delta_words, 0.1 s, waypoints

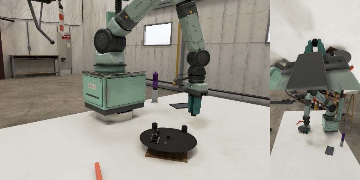R 258 241 812, 0 100 0, 41 0 -91, 20. Camera 1091, 0 19 98, 100 -2 0

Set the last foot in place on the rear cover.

R left 11 up 1 near 27 cw 1 close 20
